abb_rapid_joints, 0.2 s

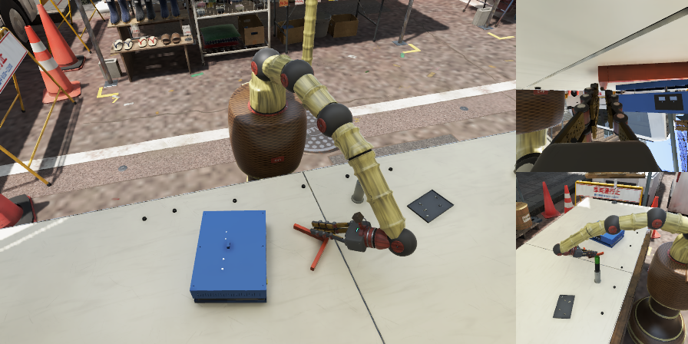R joints -15 78 15 33 -31 113 -27, 631 29 40, -62 -67 -41, 73 -69 0, 11. Torso joints 205. Base. Camera 1221 -277 961, -70 13 -70, 22 98 -4
MoveAbsJ [-15.3,78.1,14.6,33.4,-30.9,112.7,-26.9], vmax, fine, tool0;
g_MoveTo 11.0;
Set_torso [204.7];
Set_base [0.0,0.0,0.0];

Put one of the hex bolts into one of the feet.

MoveAbsJ [-15.3,78.9,14.4,32.9,-30.9,112.7,-26.9], vmax, fine, tool0;
